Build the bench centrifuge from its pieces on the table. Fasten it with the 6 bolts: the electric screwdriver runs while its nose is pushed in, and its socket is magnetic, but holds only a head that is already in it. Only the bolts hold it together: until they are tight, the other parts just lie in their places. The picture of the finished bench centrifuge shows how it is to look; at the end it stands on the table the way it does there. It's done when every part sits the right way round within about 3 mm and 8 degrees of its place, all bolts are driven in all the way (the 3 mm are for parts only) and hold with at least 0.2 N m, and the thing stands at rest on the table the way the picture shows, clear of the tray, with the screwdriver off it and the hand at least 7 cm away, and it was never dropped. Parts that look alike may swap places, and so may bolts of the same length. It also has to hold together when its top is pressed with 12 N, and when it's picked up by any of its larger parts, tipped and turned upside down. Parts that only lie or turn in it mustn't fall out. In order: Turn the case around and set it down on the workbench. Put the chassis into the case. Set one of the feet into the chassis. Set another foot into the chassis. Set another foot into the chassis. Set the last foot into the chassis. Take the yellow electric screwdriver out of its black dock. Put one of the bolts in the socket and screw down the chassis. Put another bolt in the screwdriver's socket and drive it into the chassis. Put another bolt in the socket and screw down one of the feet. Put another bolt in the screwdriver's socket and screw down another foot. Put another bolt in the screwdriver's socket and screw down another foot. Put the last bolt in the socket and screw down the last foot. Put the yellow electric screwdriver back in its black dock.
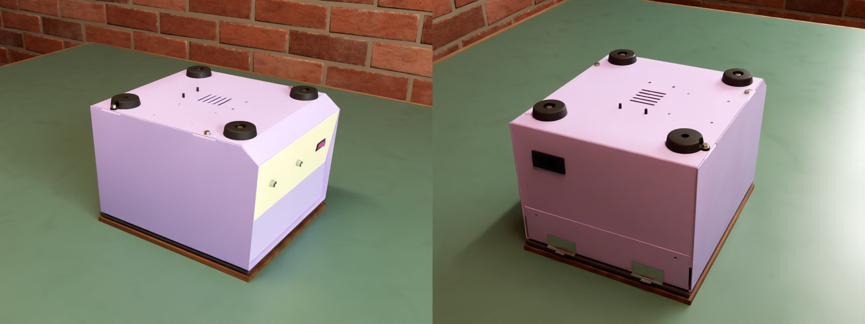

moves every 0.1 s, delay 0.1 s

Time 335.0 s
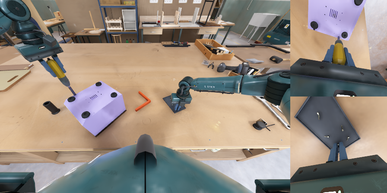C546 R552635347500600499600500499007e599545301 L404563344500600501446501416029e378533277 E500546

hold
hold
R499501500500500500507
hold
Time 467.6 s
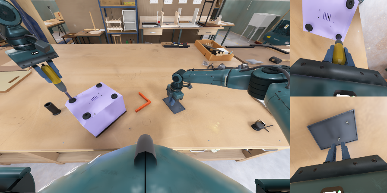C546 R542630357497600500536501407017e590545306 L404564335500600501446501416029e373530269 E500546

hold
hold
hold
hold
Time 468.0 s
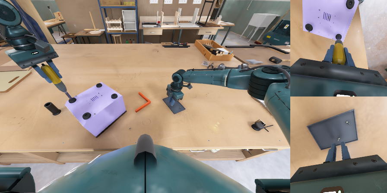C546 R542630357497600500536501407017e590545306 L404564335500600501446501416029e373530269 E500546

hold
hold
hold
hold
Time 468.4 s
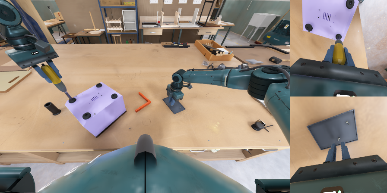C546 R542630357497600500536501407017e590545306 L404564335500600501446500416029e374530269 E500546

L499505499
hold
hold
L500505500
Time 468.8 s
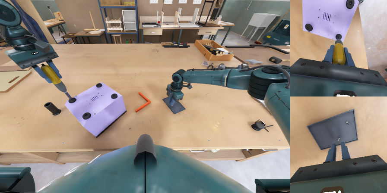C546 R542630357497600500536501407017e590545306 L404565335500600501446501416029e373530268 E500546

hold
hold
hold
hold
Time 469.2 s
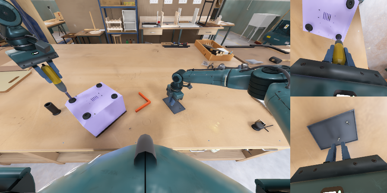C546 R542630357497600500536501407017e590545306 L404565335500600501446501416029e373530269 E500546

hold
hold
hold
hold
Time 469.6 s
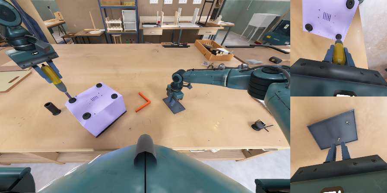C546 R542630357497600500536501407017e590545306 L404565335500600501446501416029e373530268 E500546

L499506500
L499505500
hold
hold
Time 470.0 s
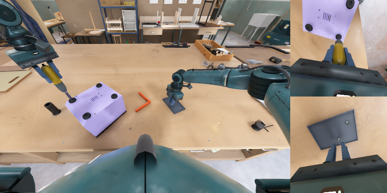C546 R542630357497600500536501407017e590545306 L404565335500600501446501416029e373530269 E500546

hold
hold
hold
hold
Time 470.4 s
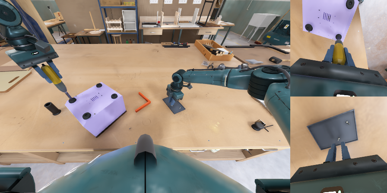C546 R542630357497600500536501407017e590545306 L404565335500600501446501416029e373530269 E500546

hold
hold
hold
hold
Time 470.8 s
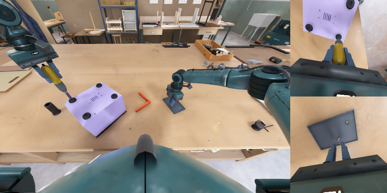C546 R542630357497600500536501407017e590545306 L404565335501600501446501416029e373530268 E500546

hold
hold
hold
hold
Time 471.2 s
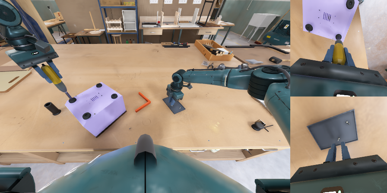C546 R542630357497600500536501407017e590545306 L404565335500600501446501416029e373530269 E500546

hold
hold
hold
hold
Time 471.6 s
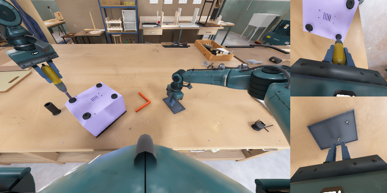C546 R542630357497600500536501407017e590545306 L404565335500600501446501416029e373530269 E500546

hold
L499506500
hold
hold
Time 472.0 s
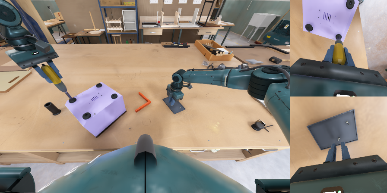C546 R542630357497600500536501407017e590545306 L404565335501600501446501416029e373530269 E500546

hold
hold
hold
hold
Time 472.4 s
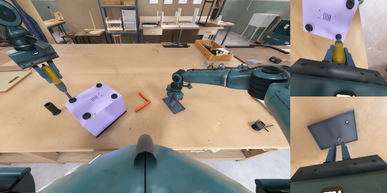C546 R542630357497600500536501407017e590545306 L404565335501600501446501416029e373530269 E500546

hold
hold
hold
hold
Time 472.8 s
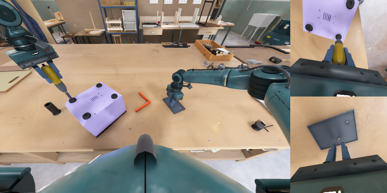C546 R542630357497600500536501407017e590545306 L404565335501600501446501416029e373530269 E500546

hold
hold
hold
hold
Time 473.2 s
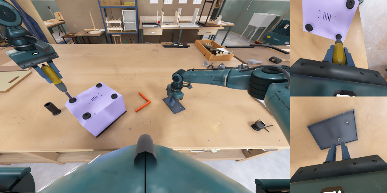C546 R542630357497600500536501407017e590545306 L404565335500600501446501416029e373530269 E500546

hold
hold
hold
L499501500
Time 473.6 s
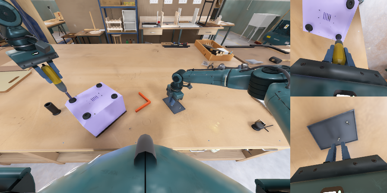C546 R542630357497600500536501407017e590545306 L404565335500600501446501416029e373530269 E500546

L499497500
L499495500
L499496500
L500495500
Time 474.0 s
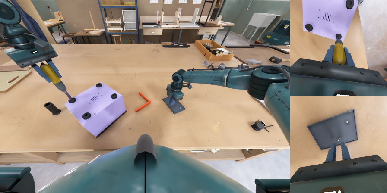C546 R542630357497600499536501407017e590545306 L404564335500600500446500416029e374530269 E500546

hold
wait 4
L500499499
hold
L501499499
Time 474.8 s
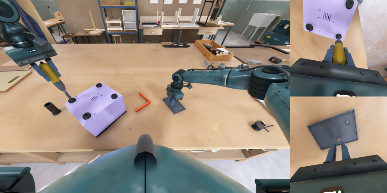C546 R542630357497600500536501407017e590545306 L404563335500600500446500416029e374530269 E500546

hold
L501499501
hold
L499500501
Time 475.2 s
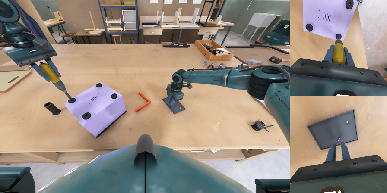C546 R542630357497600500536501407017e590545306 L404563335500600500446500416029e374529269 E500546

hold
L498499499
L499499498
L501499498
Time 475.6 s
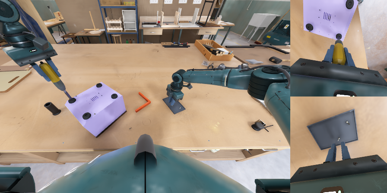C546 R542630357497600500536501407017e590545306 L403563335500600500446500416029e374530269 E500546

L503499499
L503500501
L501500503
L498500502
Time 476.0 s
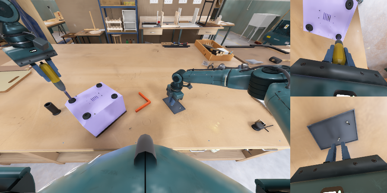C546 R542630357497600500536501407017e590545306 L404563335500600500446500416029e374530269 E500546

L496500500
L497500498
L500500496
L502500497
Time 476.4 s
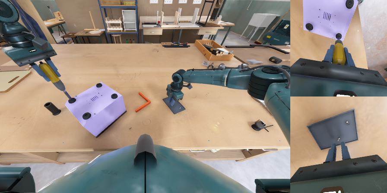C546 R542630357497600500536501407017e590545306 L403563335500600500446500416029e374530269 E500546

L503500499
L503500502
L502500504
L498500503
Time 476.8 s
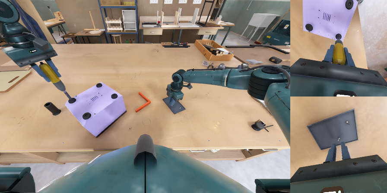C546 R542630357497600500536501407017e590545306 L404563335500600500446500416029e374530269 E500546

L495499501
L496499497
L500498495
L503499496
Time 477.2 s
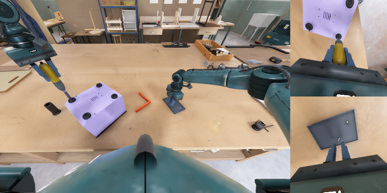C546 R542630357497600500536501407017e590545306 L403563335500600500446500416029e374530269 E500546

L505499498
L502499501e501496500
L499499502
L498500502
